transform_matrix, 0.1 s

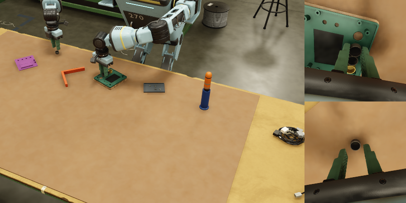R 377 -462 50, 0 -1 -100, 30 95 -1, 32. L 479 -78 32, -1 -1 -100, -29 -96 1, 22. Base. Camera 1850 788 1161, -71 -30 -64, -40 92 2
right matrix: -0.954 0.298 0.002 0.377 0.298 0.954 -0.007 -0.462 -0.004 -0.006 -1.000 0.050; gripper: 0.032
left matrix: 0.956 -0.293 -0.008 0.479 -0.293 -0.956 -0.005 -0.078 -0.006 0.007 -1.000 0.032; gripper: 0.022
base: 0.000 0.000 0.000

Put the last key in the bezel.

right matrix: -0.954 0.298 0.003 0.377 0.298 0.954 -0.007 -0.462 -0.004 -0.005 -1.000 0.050
left matrix: 0.956 -0.294 -0.005 0.479 -0.294 -0.956 -0.007 -0.079 -0.003 0.009 -1.000 0.029; gripper: 0.012
